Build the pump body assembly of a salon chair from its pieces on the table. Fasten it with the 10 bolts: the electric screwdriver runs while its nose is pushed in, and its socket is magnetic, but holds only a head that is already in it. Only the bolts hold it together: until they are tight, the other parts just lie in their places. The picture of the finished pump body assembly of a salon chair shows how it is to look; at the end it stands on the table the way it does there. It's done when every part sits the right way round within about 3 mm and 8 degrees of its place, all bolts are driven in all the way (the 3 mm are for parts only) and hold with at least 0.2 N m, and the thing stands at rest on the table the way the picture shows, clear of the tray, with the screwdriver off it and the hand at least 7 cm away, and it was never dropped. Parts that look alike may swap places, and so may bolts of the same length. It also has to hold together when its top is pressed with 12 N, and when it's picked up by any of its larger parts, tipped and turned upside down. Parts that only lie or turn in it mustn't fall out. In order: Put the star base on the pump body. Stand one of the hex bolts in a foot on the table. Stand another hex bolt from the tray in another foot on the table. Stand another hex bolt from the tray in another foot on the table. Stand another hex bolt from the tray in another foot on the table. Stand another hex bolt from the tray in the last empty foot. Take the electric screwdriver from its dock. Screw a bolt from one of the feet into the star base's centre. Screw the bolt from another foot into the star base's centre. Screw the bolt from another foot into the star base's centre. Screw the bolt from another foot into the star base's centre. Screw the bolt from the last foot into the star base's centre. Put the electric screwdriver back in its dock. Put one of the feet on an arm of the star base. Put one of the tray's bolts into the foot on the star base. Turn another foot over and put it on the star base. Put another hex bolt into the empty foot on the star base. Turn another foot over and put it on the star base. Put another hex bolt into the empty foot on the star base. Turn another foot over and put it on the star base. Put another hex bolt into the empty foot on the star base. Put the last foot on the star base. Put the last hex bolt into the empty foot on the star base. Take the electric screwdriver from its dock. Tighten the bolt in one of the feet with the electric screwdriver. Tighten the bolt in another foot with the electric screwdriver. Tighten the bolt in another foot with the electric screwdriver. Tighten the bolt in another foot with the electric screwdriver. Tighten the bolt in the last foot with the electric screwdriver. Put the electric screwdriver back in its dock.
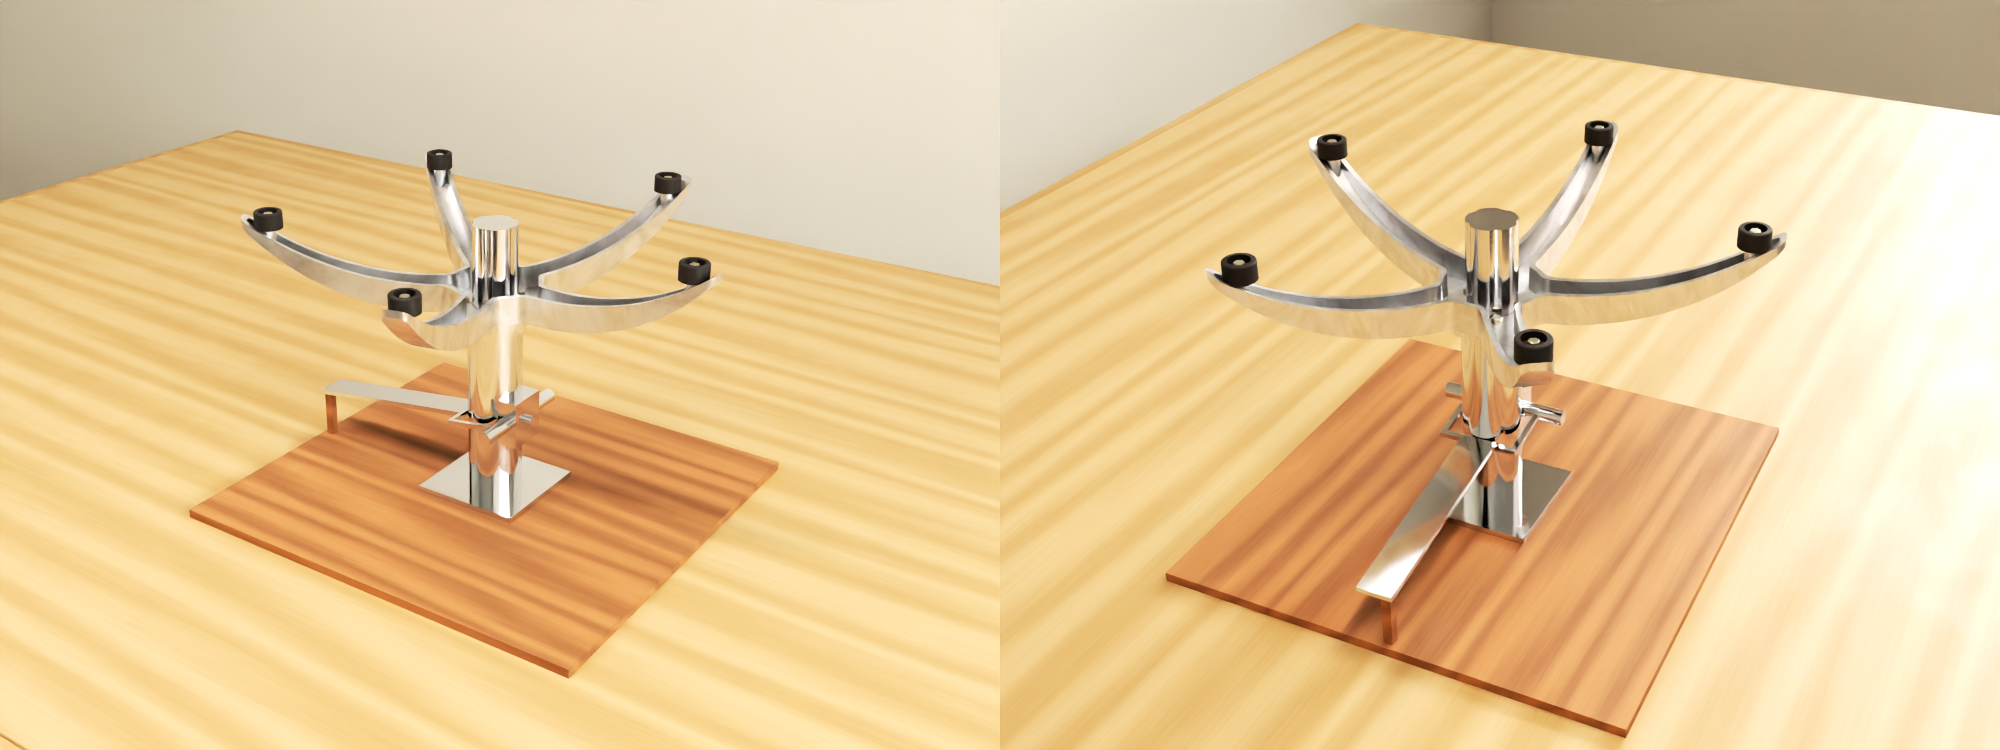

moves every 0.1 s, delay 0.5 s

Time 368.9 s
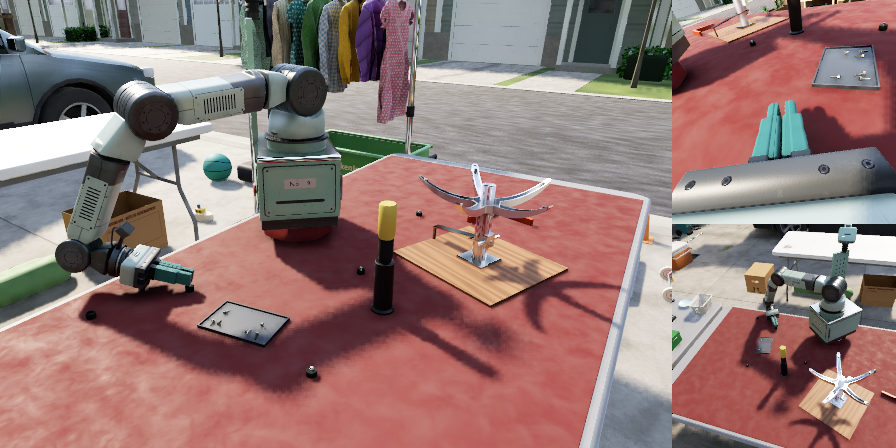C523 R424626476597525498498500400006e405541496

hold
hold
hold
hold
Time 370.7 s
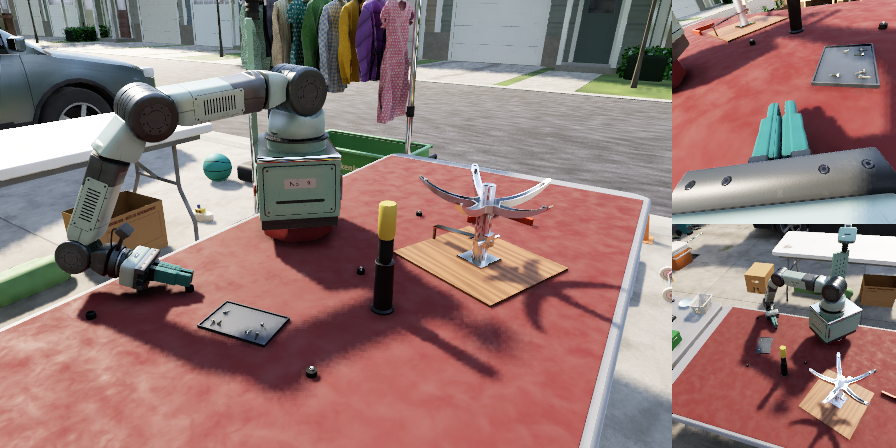C523 R424626476597525498498500400006e405542496

R500500499
hold
hold
hold
hold
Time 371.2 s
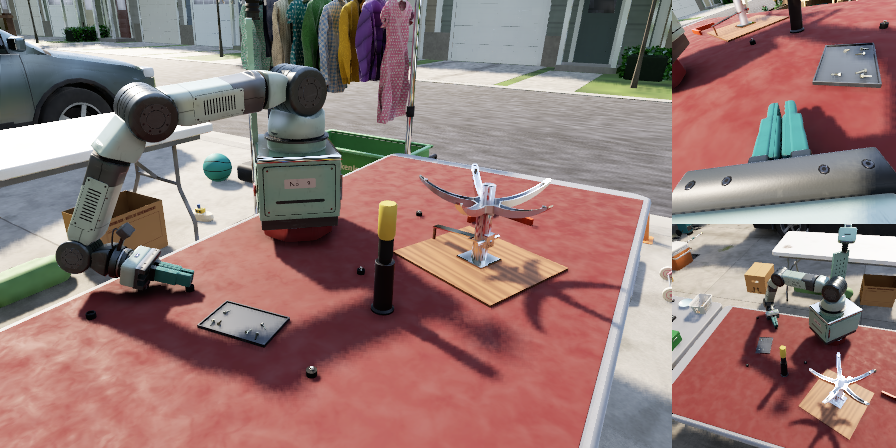C523 R424627477597525498498500400006e405542496

Re503502496
R500501500
R500502500
hold
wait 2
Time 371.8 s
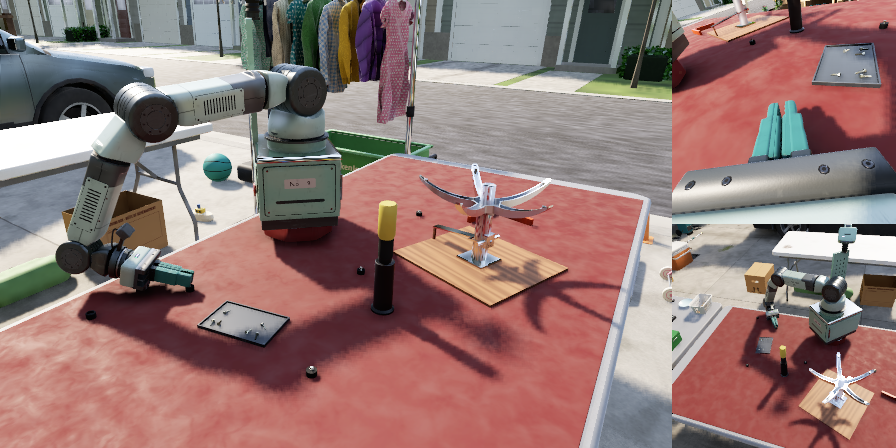C523 R424627477597525498498500400006e405542496

hold
hold
R500500500500500500514
R500500500500500500508
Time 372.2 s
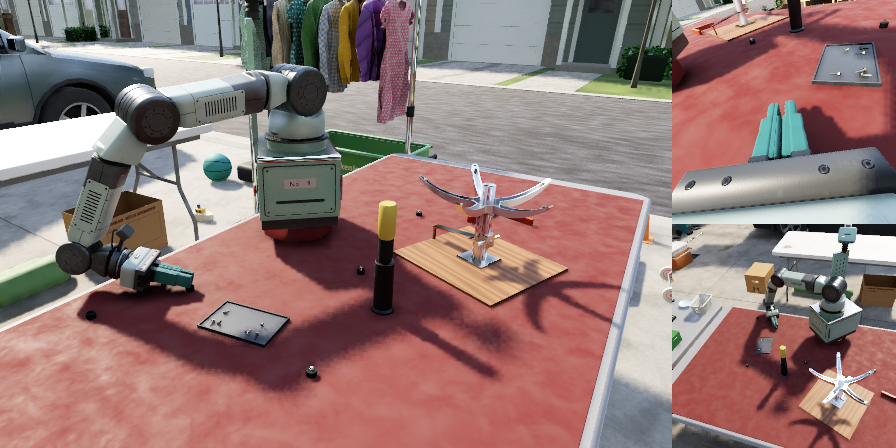C523 R424627477597525498498500400006e406543495

hold
hold
hold
hold
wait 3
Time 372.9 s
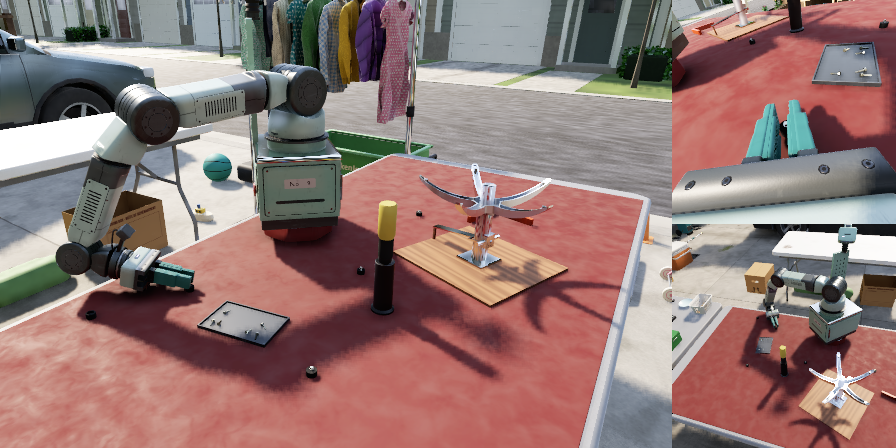C523 R424627477597525498498500400014e406543495

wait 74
R500499500
R500495500
R500491500
R502487499499498501500
R504485498497496502520
R505485496495493503500
R506487494493490503500
R508489492490487504500
R509491492489486505500
